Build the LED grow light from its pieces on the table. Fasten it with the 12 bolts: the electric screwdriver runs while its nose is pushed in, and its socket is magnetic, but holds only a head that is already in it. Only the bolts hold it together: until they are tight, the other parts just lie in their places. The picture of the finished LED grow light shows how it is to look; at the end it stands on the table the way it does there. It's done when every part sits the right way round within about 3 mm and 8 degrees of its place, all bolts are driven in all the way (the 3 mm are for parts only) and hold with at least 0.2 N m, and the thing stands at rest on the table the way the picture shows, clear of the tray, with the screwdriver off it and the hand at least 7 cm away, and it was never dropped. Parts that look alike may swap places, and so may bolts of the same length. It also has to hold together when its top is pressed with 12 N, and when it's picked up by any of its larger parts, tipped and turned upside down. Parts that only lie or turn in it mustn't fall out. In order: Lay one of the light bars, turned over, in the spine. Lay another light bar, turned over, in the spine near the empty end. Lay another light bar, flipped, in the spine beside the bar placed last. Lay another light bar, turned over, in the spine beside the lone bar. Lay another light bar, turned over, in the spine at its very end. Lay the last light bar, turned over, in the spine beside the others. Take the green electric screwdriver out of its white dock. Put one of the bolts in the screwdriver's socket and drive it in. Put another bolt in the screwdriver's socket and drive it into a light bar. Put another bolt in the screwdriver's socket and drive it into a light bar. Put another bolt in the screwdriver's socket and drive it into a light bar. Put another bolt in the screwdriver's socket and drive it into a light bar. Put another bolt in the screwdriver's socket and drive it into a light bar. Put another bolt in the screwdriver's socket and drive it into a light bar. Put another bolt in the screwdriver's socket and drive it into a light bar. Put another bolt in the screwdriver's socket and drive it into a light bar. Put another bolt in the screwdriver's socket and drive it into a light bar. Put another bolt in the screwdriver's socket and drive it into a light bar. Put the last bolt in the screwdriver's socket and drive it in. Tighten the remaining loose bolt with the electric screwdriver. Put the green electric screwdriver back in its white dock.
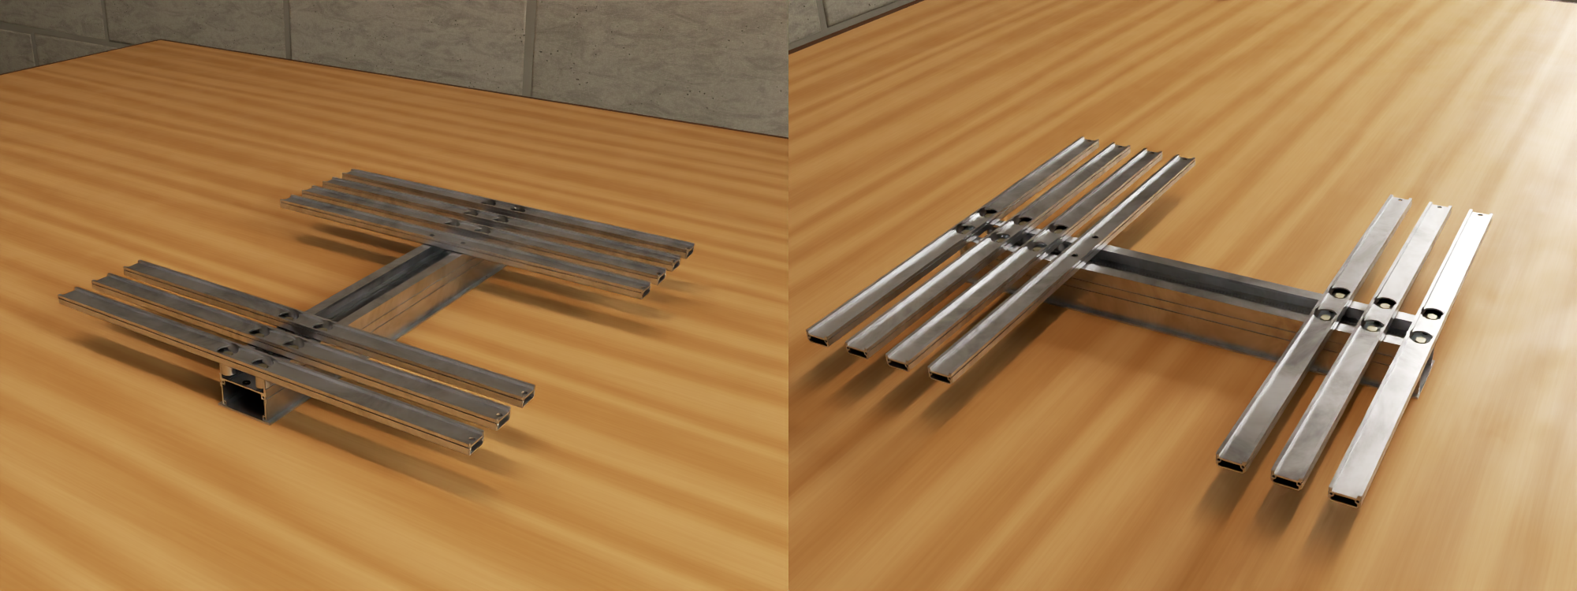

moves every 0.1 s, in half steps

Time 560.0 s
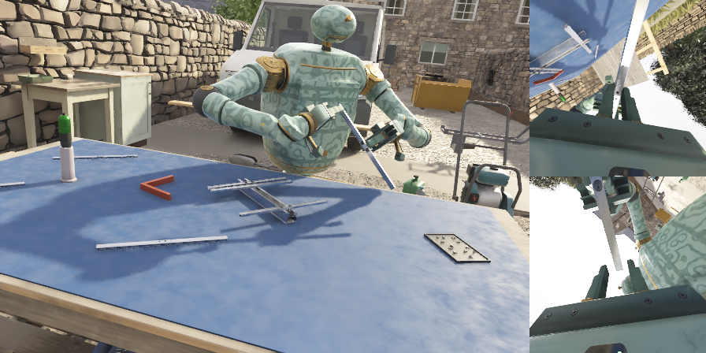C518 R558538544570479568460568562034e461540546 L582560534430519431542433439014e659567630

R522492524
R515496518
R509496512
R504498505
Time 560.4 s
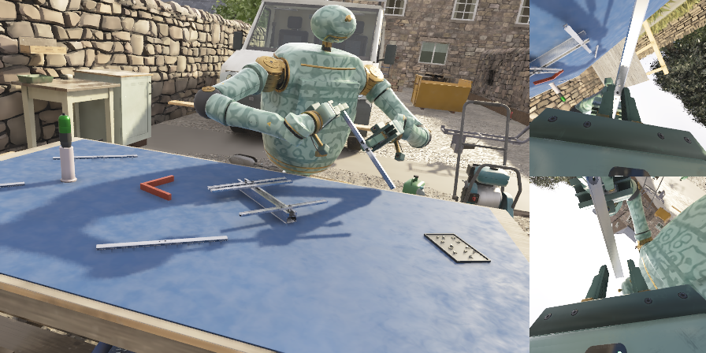C518 R561537547570479568460568562034e462540545 L582560534430519431542433439014e659567630

R501498502500500500466
hold
hold
hold
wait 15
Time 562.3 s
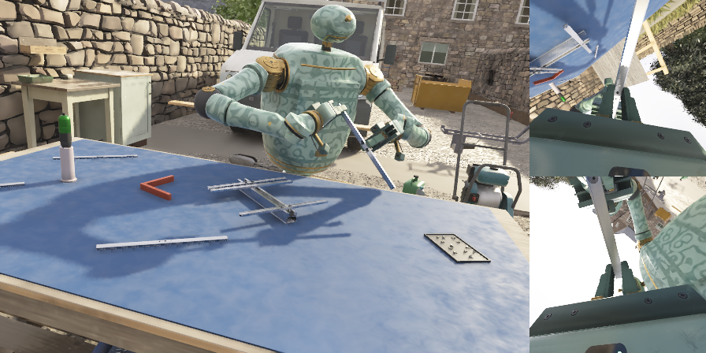C518 R562537548570479568460568562014e462540545 L582560534430519431542433439014e659567630

L498498501500500500524
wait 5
L501500502
hold
hold
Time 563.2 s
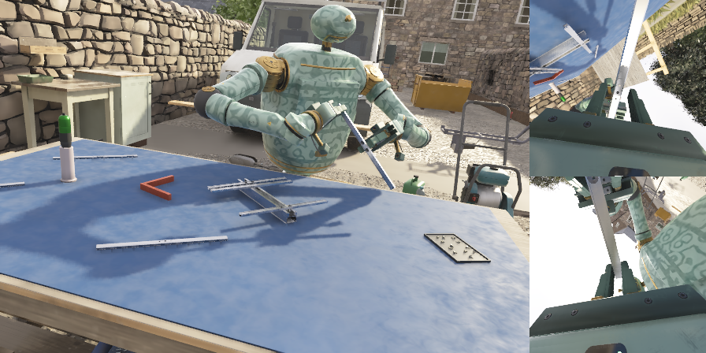C518 R562537548570479568460568562014e462540545 L581560534430519431542433439038e659567630

R497500499 L501498504
R493502494 L505496509
R484504487498500501500 L518492519
R477506479496500500500 L531490531
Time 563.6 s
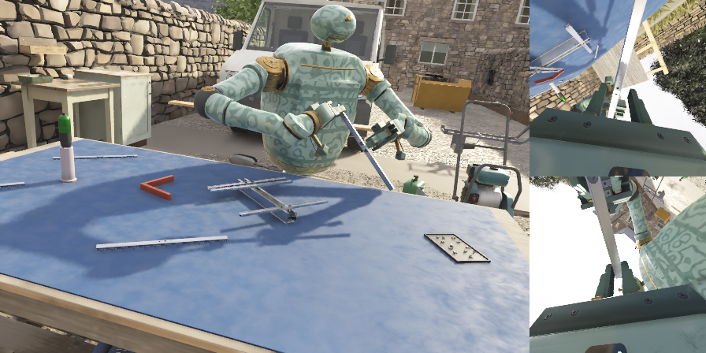C518 R560538546570479568460568562014e461540546 L583559536430519431542433439038e661567632

R472512472487502499500 L542488542502500499500e541482540
R471522470471502498500 L548490546505500496500
R465534464451502495500 L559496548514500486500
R458542458437500492500 L568502549525500475500
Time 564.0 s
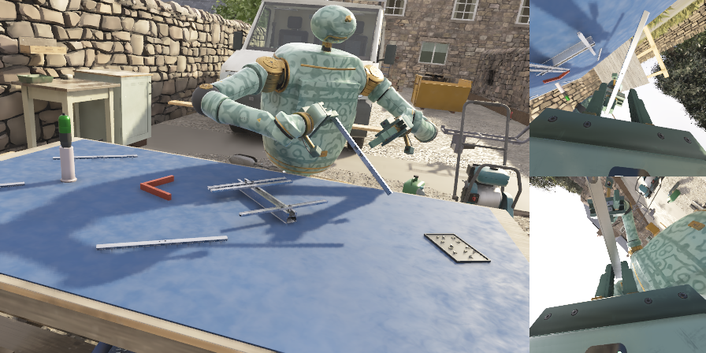C518 R554542540571489570461577551014e460538546 L592558544431523431541434437038e670561641

R455548455428496491500 L582508550536502465500
R452550452424492493500 L591514553544502457500e554398518
R450550449425488495500 L599514556546502452500
R447550447425482495500e499474496 L603512561548500452500
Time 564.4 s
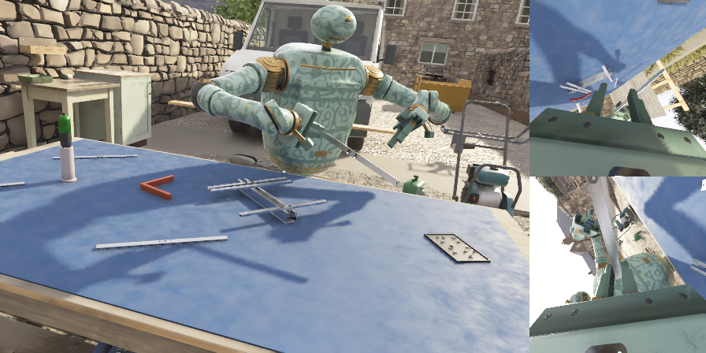C518 R544552530569522569466594504014e459535546 L610560555442557442524445420038e681542646

R448550449428476496500 L603510561548500453500
R447550447428472498500 L603508561548500453500
R447550446431468499500 L603506561548500452500
R446550444432464501500 L606504562548500452500
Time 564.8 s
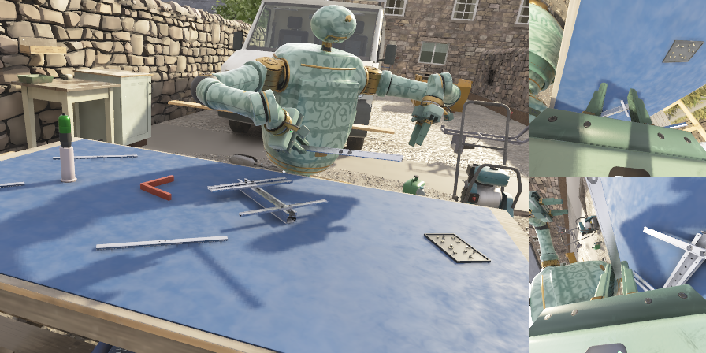C518 R532564517557558559476580444014e459530544 L634562569471591471508473404038e685525647

R446548444433460504500 L595502558544500457500
R446548444436456507500 L581498548538500464500
R446546444439452509500 L556498534528500472500
R445546442442448512500 L531498518517500483500
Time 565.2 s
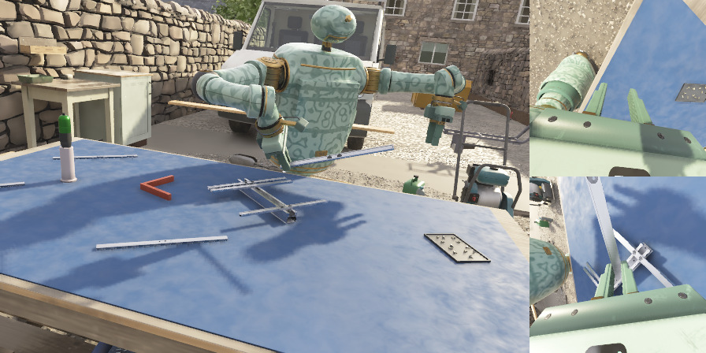C518 R520574504538583540497545411014e460527544 L651563579495600497504497400038e684515646

R443544443446446516500 L514498508
R445544442450446519500
R445544442455444522500
R446546444457444523500
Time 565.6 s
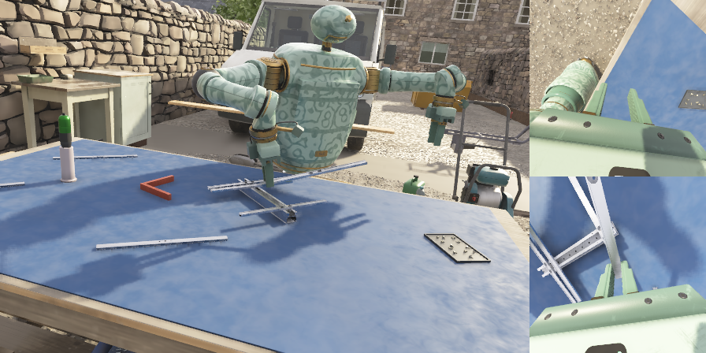C518 R508584492514597518532513406014e460526543 L652563580499600500504500400038e684514645

R456552453467454521500
R470558467477466518500
R484560481487480511500
R495554493493492505500
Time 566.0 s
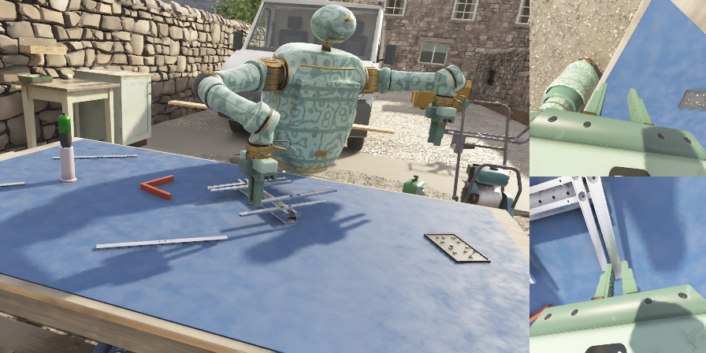C518 R501595484498600502554503416014e461529543 L652563580499600500504500400038e684514645

R500538500
R501520502
R501506502
hold
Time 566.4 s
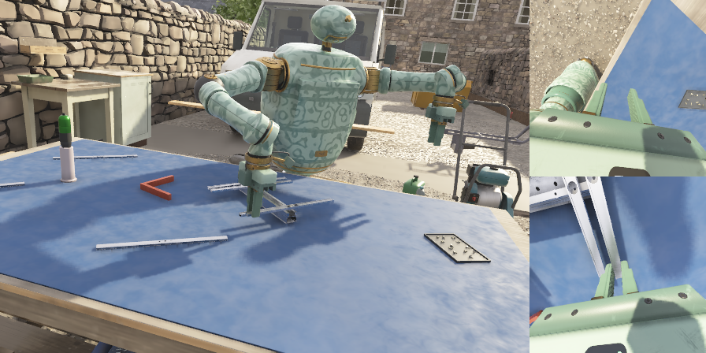C518 R501601484498600501555502417014e462531543 L652563580499600500504500400038e684514645

hold
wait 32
R498502501
hold
R498504501
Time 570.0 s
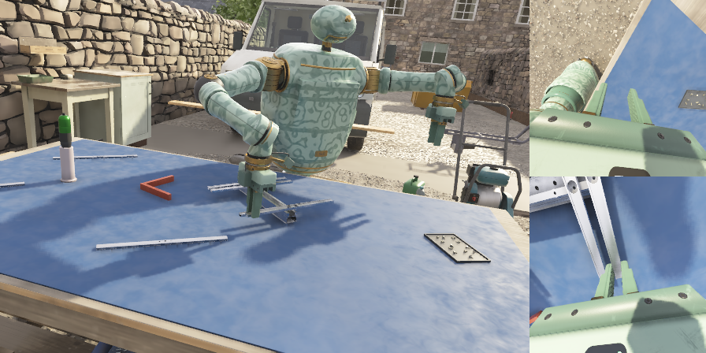C518 R501602484498600501555502417014e462531543 L652563580499600500504500400038e684514645

R498506501502498499500
R501508502
R501506502
R498506501
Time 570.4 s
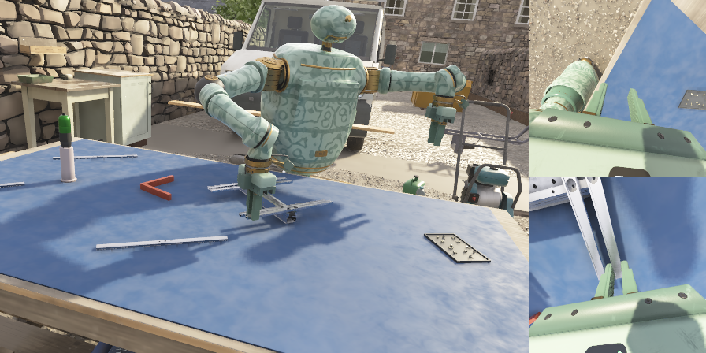C518 R501603484498600502556502417014e462532543 L652563579499600500504500400038e684514645

R498508501
R500506500
R500502500
hold
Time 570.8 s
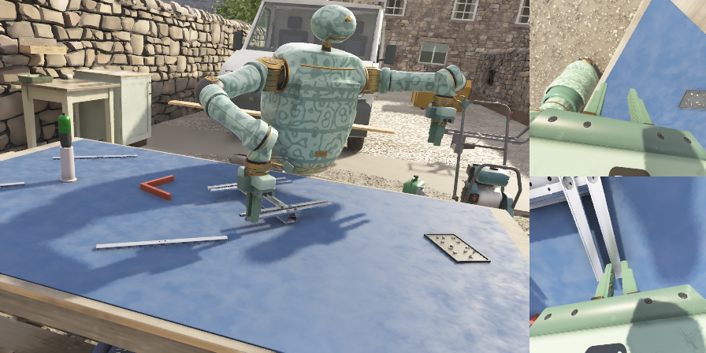C518 R501605484498600501556502417014e463533543 L652563579499600500504500400038e684514645

R499500503
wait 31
R500498500498502501500
hold
hold
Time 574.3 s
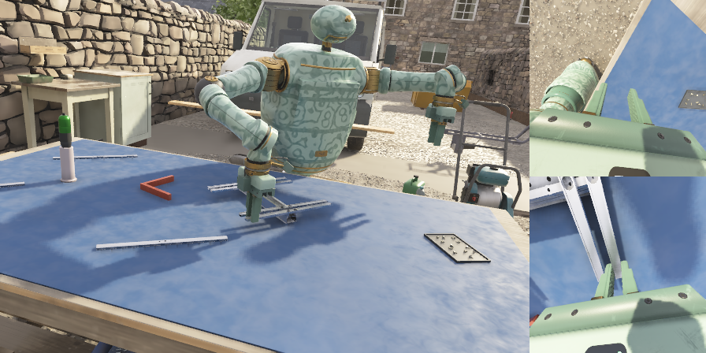C518 R501605484498600501555502417014e462533543 L652563580499600500504500400038e684514645

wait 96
R500500500499500498515
R500500500499500498508
R501500502500500500500
R501498502
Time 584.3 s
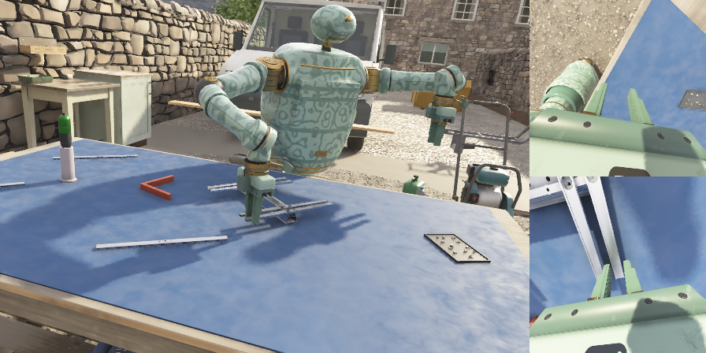C518 R501605484499600501555501417022e462533543 L652563580499600500504500400038e684514645

hold
hold
hold
R500492500
R498480501
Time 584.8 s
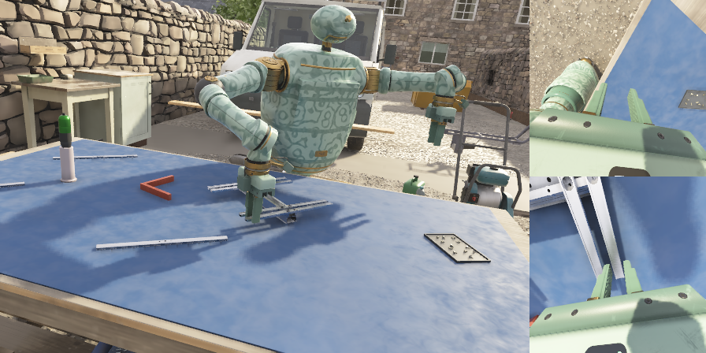C518 R501605484499600501555501417022e462533543 L652563580499600500504500400038e684514645

R497462499
R491448493497502503512
R473448480495508510500
R450462466495516519500
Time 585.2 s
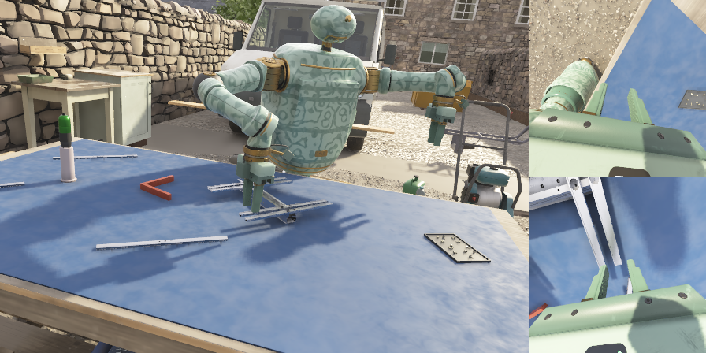C518 R500596483497600499554501416034e461529543 L652563580499600500504500400038e684514645

R429486448491522527500
R419508439486524531500
R416526438486522529500
R428538446486518525500
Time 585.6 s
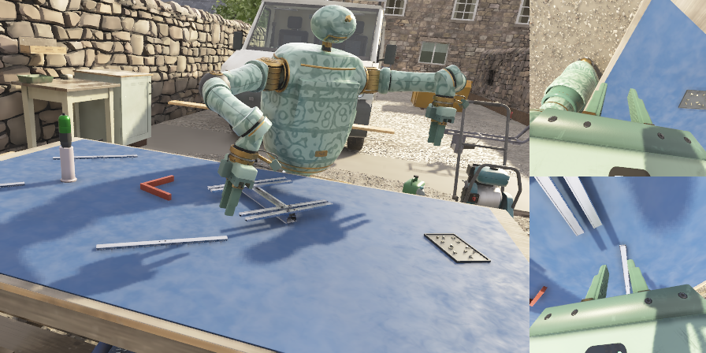C518 R484595471477597494539504408034e467529540 L652563580499600500504500400038e684514645

R450544466489512517500
R470540484493506509500
R484528493
R495514498
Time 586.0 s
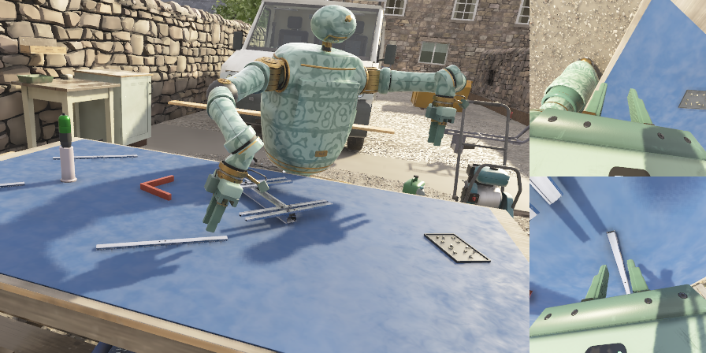C518 R475603465467594491532502405034e472533538 L652563579499600500504500400038e684514645

hold
R500502500
hold
hold
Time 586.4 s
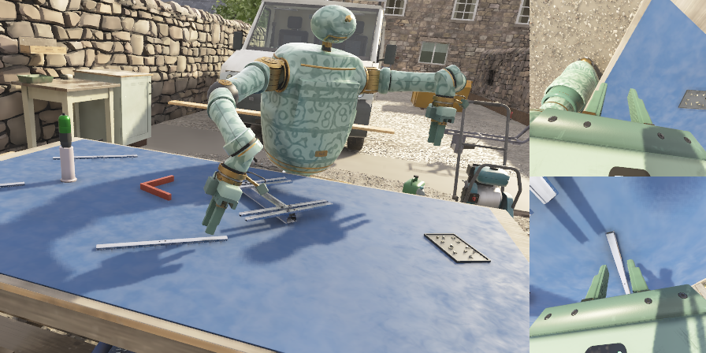C518 R475604465467594490532502405034e472534538 L652563580499600500504500400038e684514645

R501498502
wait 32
R498500501
R498502501500502500500
R500506500
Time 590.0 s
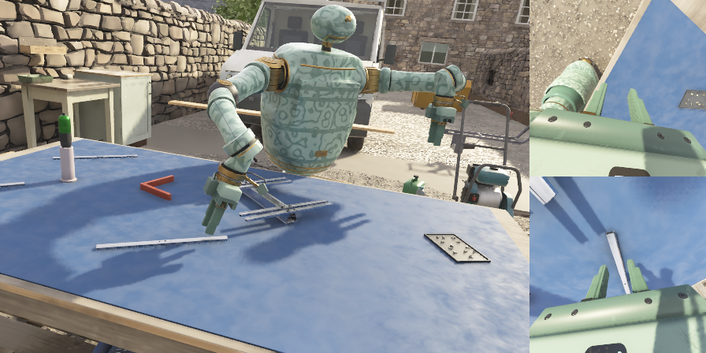C518 R474605465467594491532502405034e472534538 L652563580499600500504500400038e684514645

R500510500
R498514501
R497516499
R496518500
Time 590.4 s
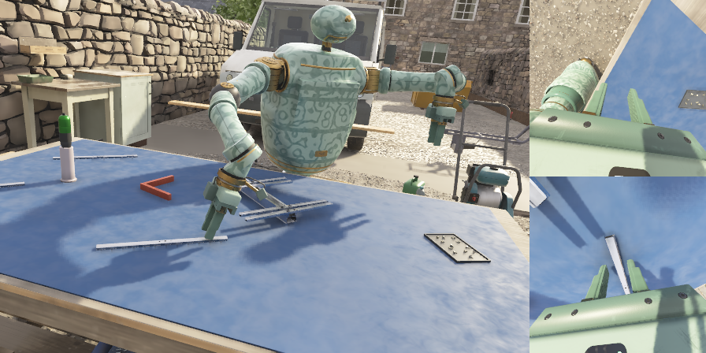C518 R474608464467594491531502405034e474536538 L652563580499600500504500400038e684514645

R496518500
R497512499
R500506500
hold
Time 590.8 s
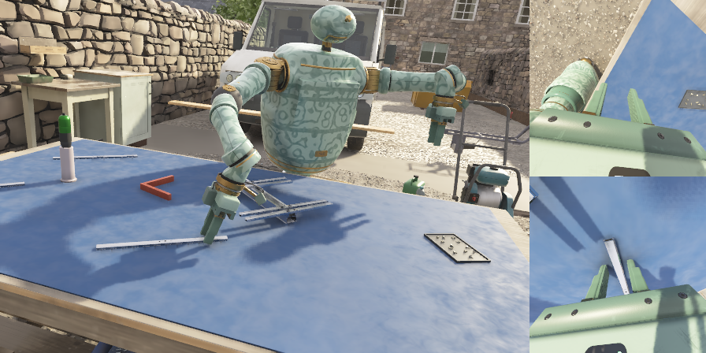C518 R474611464467594491531502405034e475537537 L652563580499600500504500400038e684514645

R498500501500500500466
R498500501
hold
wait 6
R501496502
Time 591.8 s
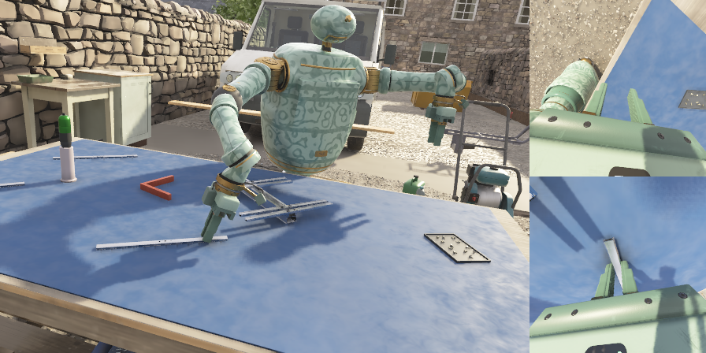C518 R474611464467594491531502405014e476537537 L652563580499600500504500400038e684514645

R501490502 L499498498
R500470500 L495496493498500501500
R500448500 L492494486495500504500
R504430505501498497500 L490492480494500507500
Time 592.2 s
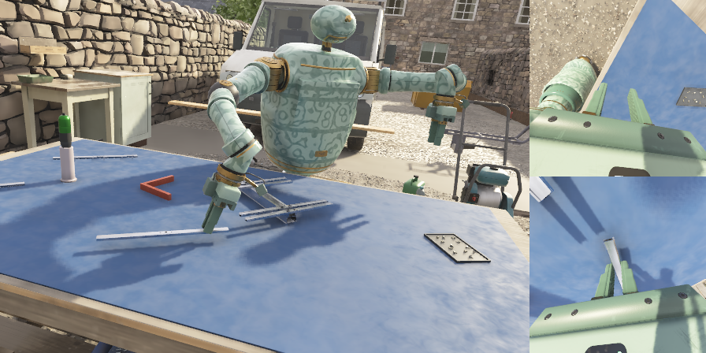C518 R474605464467594491531501405014e473534538 L652562578497600498504498400038e684514644

R513418510502498495500 L489492478492500507496
R529412519505498485500 L489490476491500505500
R546410529510498475500 L489490476491500505500
R558414540512496470500 L487490477492500507500
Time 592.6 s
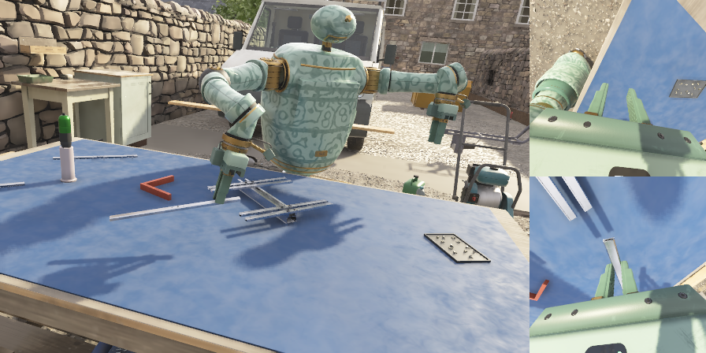C518 R481584469480598494534501406014e466525540 L649560572492599492504493400034e683515642

R567416545512494465500 L487490477492500507500
R572418547513494463500 L489490476492500507500
R574420547513494461500 L488490475492498507500
R577422550512494459500 L488490475492498507500
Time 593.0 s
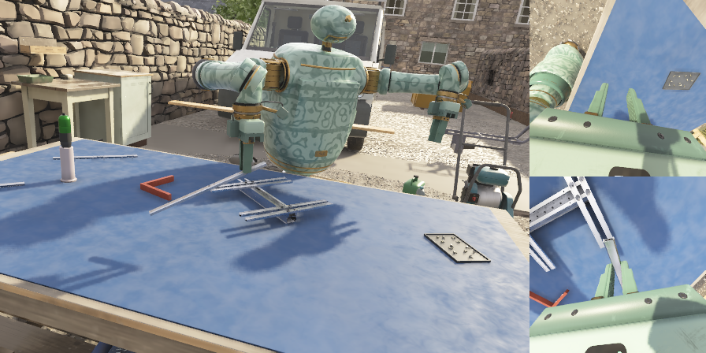C518 R496568479507600502538499407014e460520543 L646558566487598487506487401034e683516640

R580422553513492456500 L487490477492500507500
R583424554512492454500 L487490477492500507500
R586430555512492454500 L489490476493500505500
R588434556512492453500 L488490475493500505500
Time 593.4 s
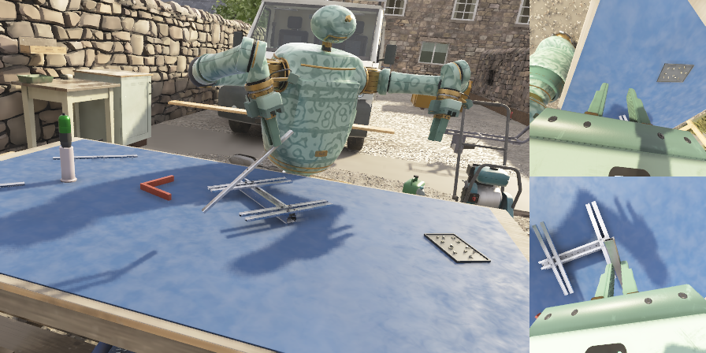C518 R514553490538592511542494409014e457518545 L644556561482597482506483402034e682517637

R589434558513494450500 L488488475492500507500
R592438561512494448500 L488488475492500507500
R595442562511492446500 L489490476492500507500
R595448562511494446500 L489490476492500507500
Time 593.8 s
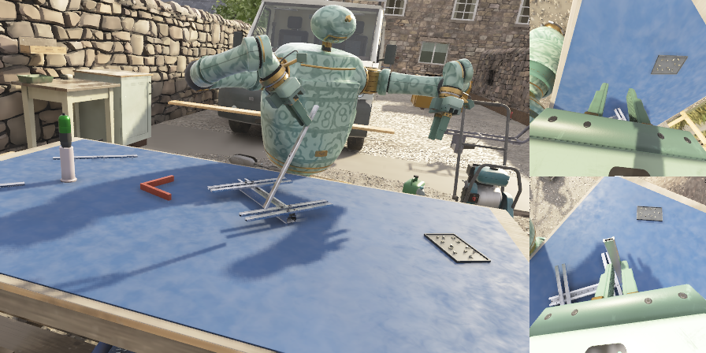C518 R531542501564574519543486411014e454521547 L642554556478595477507478403034e680518635

R597452563511494444500e487518511 L489490476492498507500
R595458562510496443500 L488488475492498507500
R595464564511496440500 L486490475492500507500
R595474564511496440500 L487490477491500505500
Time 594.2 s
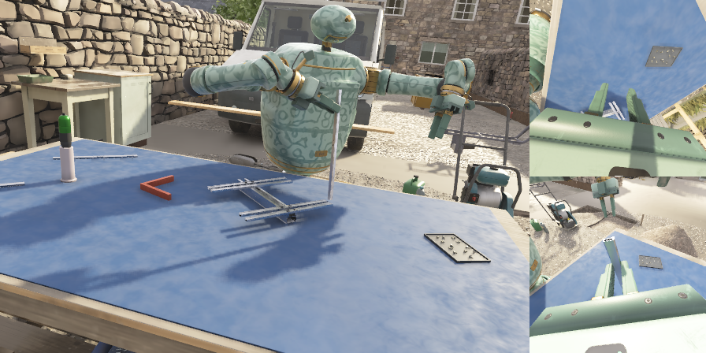C518 R551533514587541527539476411014e452526549 L639552551473592472509474404034e679520632

R597484563509498441500 L489490476491500505500
R595494564509498441500 L489488476492500507500
R591502563509498441500e536580494 L488488475492500507500
R586512561510500443500 L489488476492500507500
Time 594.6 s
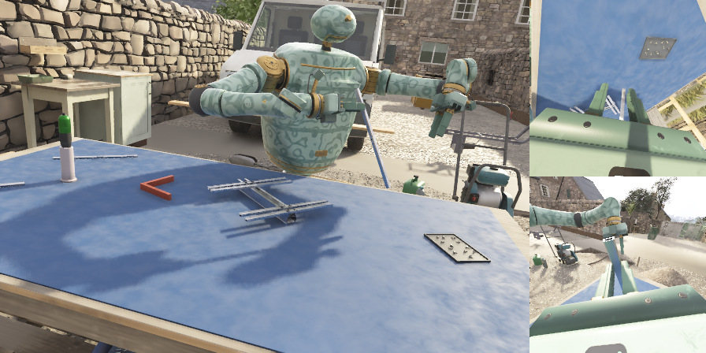C518 R572532528595500531529467410014e457539548 L637550546468589467510469406034e678521629

R583520558509502445500 L488492481493500505500
R574526553508504450500 L493494488495498504500
R562526543509504458500 L497496493
R542520531508502471500
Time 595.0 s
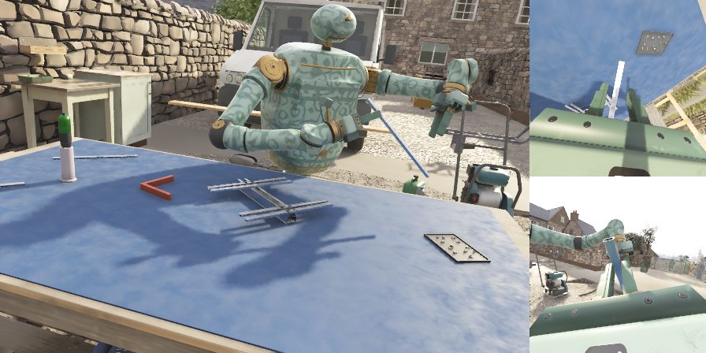C518 R589538540588462528514464408014e473565553 L635549542466587464512466407034e677522628

R522512519504502483500
R510504509
R503502503499500498500
R501500502
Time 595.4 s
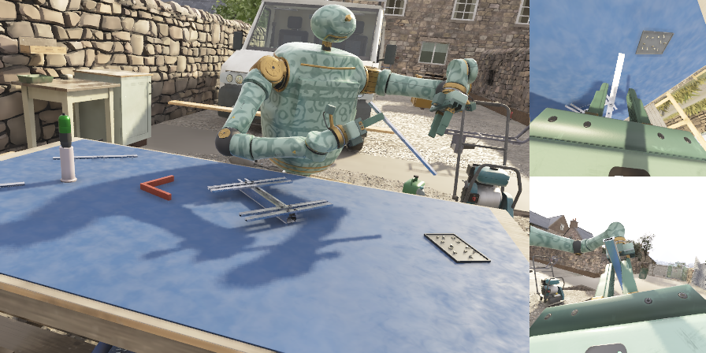C518 R591539541586457527511464407014e478572556 L635549542466587464512466407034e677522628

hold
hold
R498498501
B498498499
B495494497
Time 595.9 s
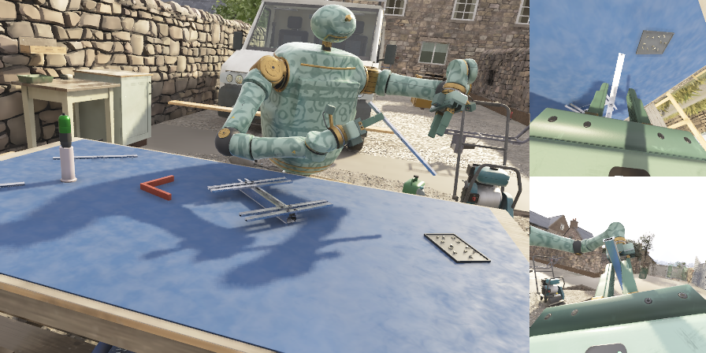C518 R590539541586457527511465407014e477572556 L635549542465587464512466407034e677522628

B492489495
L496496501 B488484493
B483478490
B480474488
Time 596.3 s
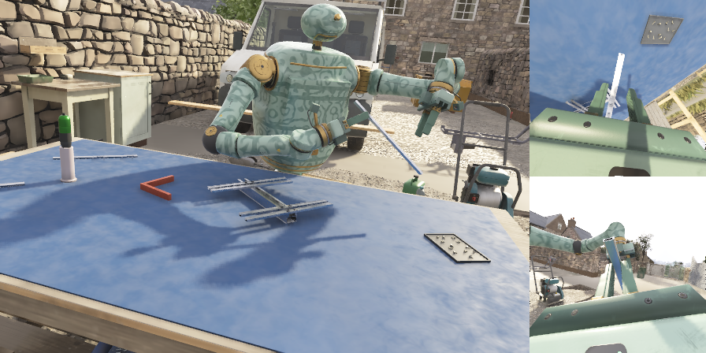C518 R580539542587457525509465407014e467572559 L624549542465587465510466407034e667522626

B477470487
B474467485
B471464483
B468460481
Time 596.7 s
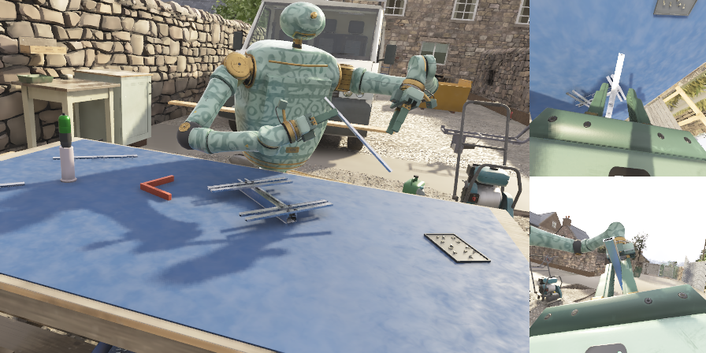C518 R557539543588457521505465407014e445572566 L601549541463587466506466406034e648522624

B467458481
B466457481
B465456480
B464455479
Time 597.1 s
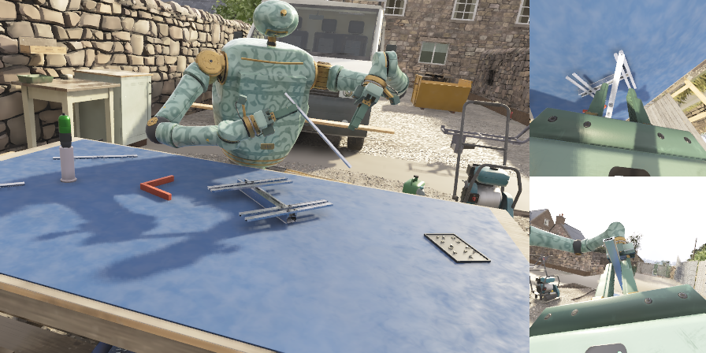C518 R527539547589457516500465407014e417572576 L571549543461587468500466406034e623522622

B464455479
B465456480
B467458481
B469460482
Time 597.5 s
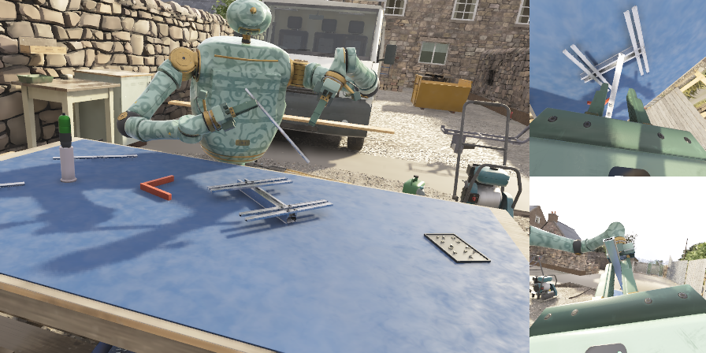C518 R493539554590457510493464407014e388572589 L537549546459587471494466406034e597522622

B471464483
B474467485
B477470486
B480474488
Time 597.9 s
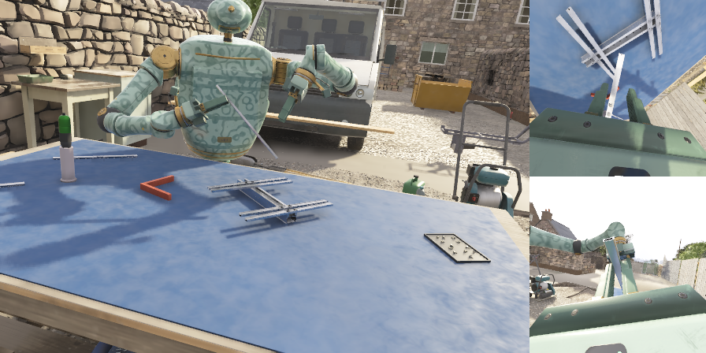C518 R471539559590457506489464407014e367572599 L515548550458587473490466407034e577522623

B484479490
B487483493
B491488495
B495494497
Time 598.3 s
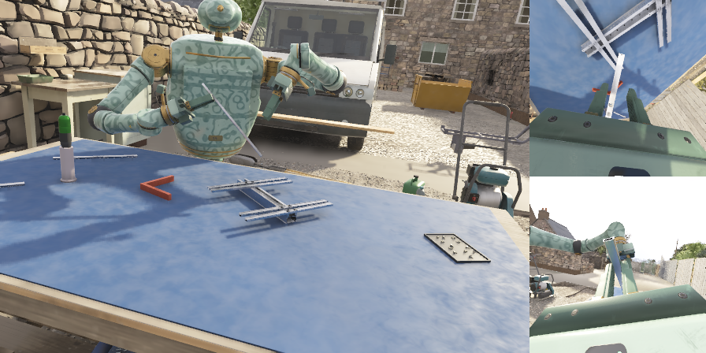C518 R461539562590457504487464407014e356572605 L504548552458587474488466407034e567522624

hold
hold
hold
hold
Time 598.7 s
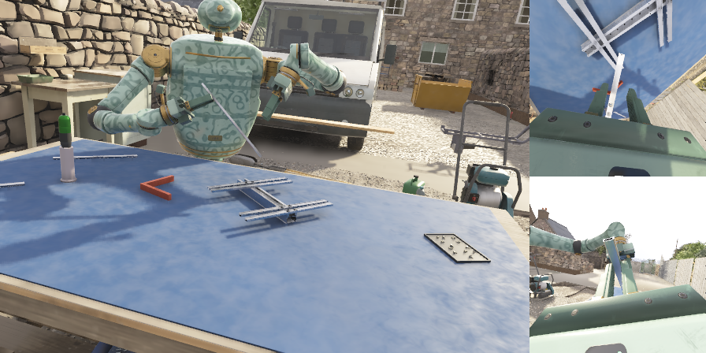C518 R461539562590457504487464407014e356572605 L505549552458587474488466407034e567522624

hold
hold
hold
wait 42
L499498503
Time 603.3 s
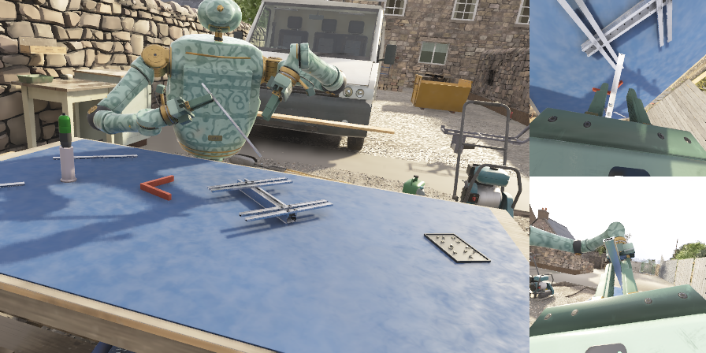C518 R461539562590457504487464407014e356572605 L505549552458587474488466407034e567522624

L493494503501502504500
L481488507502504510500
L455476517502508521500
L431462527504512533500
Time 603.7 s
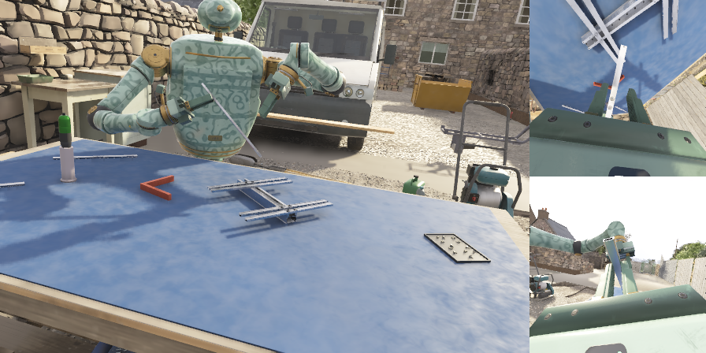C518 R461539562590457504487464407014e356572605 L500546553450583476488466407034e566523623

L410448533506516543500
L399440537508518548500
L396438540507520551500
L399440539507518551500
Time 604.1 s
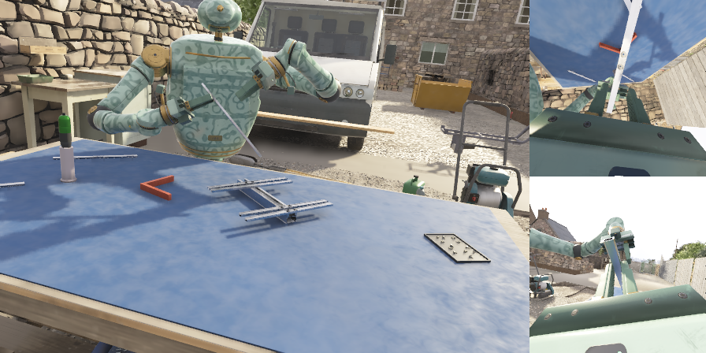C518 R461539562590457504487464407014e356572605 L483536560427567486487466407034e562530620

L410452533507516545500
L423470523504512533500
L439494513503508520500
L453512505502504510500
